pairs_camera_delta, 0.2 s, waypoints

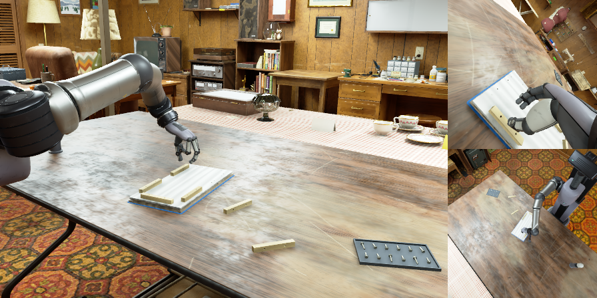R -113 28 1287, -1 96 28, 92 12 -38, 26, tips 12 20 105, 20 59 105, 5 59 106, -8 34 55. Base. Camera 438, 1 -96 -27

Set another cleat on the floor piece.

position x=+10 y=-14 z=-10 rotation rx=-0.1 ry=+0.0 rz=+0.0 thumb thumb_x=+0 thumb_y=+0 thumb_z=-1 index index_x=+0 index_y=+0 index_z=+0 middle middle_x=+0 middle_y=+0 middle_z=+0 ring ring_x=+0 ring_y=+0 ring_z=+0 | base forward=+0 left=-1 turn_left=+0.0
